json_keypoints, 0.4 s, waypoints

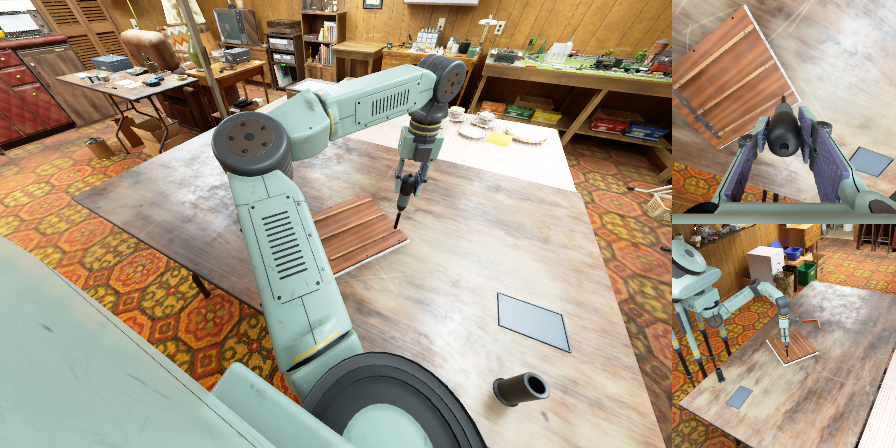R 738 97 971, 0 0 -100, 42 -91 0, 36. Base. Head 28 47. Camera 226 38 1338, 60 32 -73, 47 -88 0
{"arm": {"points": [738.2, 97.4, 1090.5, 726.5, 122.4, 970.5, 749.6, 71.7, 970.6]}, "base": [0.0, 0.0, 0.000], "head": [0.492, 0.822]}

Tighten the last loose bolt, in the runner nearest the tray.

{"arm": {"points": [742.0, 99.4, 1088.3, 737.9, 108.1, 968.2, 746.2, 89.9, 968.3]}, "base": [0.0, 0.1, 0.000], "head": [0.493, 0.822]}
